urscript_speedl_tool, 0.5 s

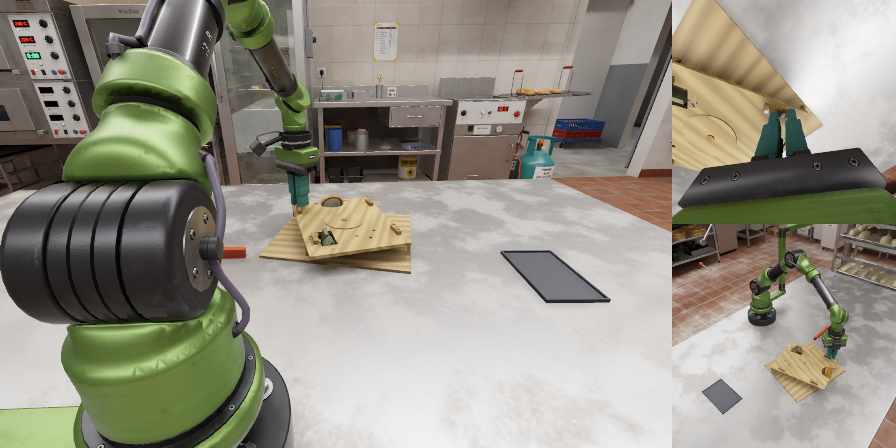R -87 255 677, 0 100 0, -73 0 68, 11. Camera 314, -1 43 90, 100 1 0

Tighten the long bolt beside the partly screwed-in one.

speedl(in_tool([0.004, 0.007, 0.001, 0.00, 0.00, -1.44]), a=5)
rq_move(225)
